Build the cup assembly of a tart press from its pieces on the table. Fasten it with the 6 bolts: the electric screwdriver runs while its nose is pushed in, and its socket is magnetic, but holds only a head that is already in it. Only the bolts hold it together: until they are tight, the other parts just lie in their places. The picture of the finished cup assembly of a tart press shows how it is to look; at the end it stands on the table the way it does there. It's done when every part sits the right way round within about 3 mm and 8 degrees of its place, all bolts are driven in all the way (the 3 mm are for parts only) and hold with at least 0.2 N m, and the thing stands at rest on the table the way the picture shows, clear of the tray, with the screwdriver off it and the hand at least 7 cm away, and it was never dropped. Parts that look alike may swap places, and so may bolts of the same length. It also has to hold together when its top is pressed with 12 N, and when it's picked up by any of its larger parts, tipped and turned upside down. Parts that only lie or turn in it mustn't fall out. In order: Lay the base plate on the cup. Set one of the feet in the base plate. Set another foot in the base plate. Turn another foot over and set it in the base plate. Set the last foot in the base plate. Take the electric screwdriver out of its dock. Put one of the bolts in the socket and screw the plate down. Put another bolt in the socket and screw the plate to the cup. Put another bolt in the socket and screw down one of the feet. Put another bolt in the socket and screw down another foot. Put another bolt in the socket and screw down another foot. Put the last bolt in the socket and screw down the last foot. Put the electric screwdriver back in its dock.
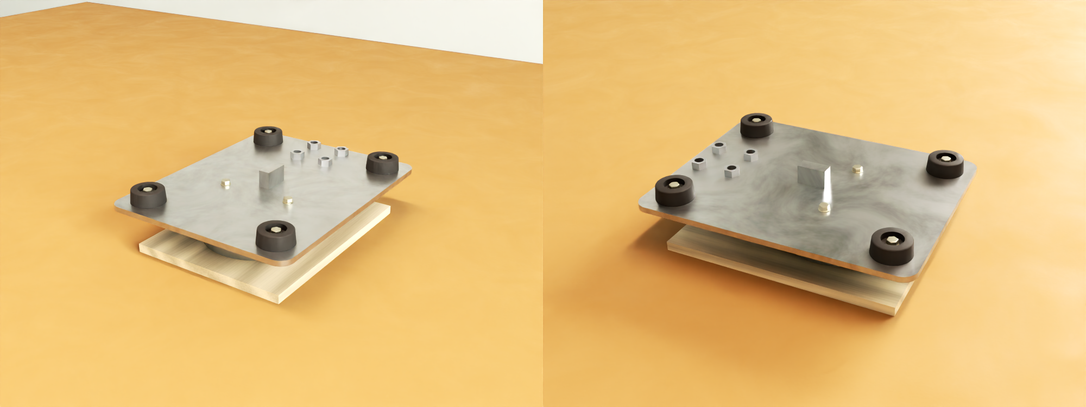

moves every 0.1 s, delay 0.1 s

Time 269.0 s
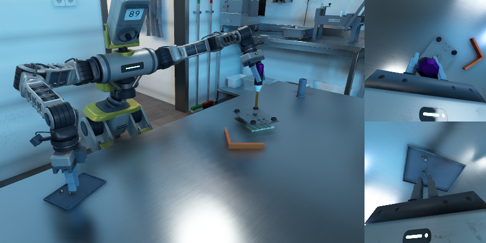C524 R426623413500600500495500600012e381560469 L589586556538586466432501427033e545557641

hold
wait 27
R501501499500501500500
R500503499 L500503499
R500506500500502500500 L500501499
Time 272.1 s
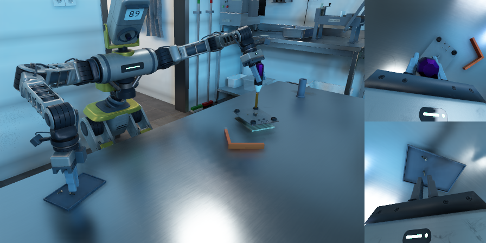C524 R426623413500600500496500600012e381560469 L589586556538586466432501427033e545557641

R500509500500503500500 L500499499
R500510499500503501500 L500498500
R500509499 L500497500
R500507500500501500500 L500495500
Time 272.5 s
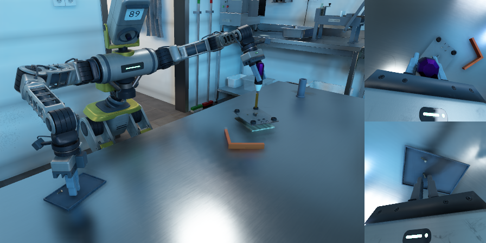C524 R426627413499600500499500600012e382561469 L589585556537586466432500427033e545557641

R500504500 L499490500
R499502500500500500496 L499485500
L499484500
L500486500
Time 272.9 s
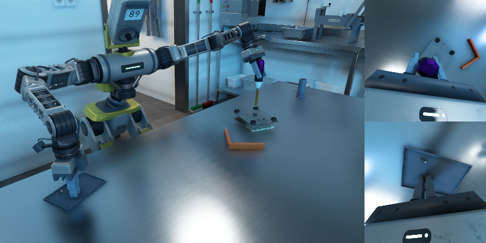C524 R425628413500600500500500600006e382562468 L589580556537586465432500427033e545556640

R500501500 L500491500
L500496500
hold
R500501500500500500494
hold
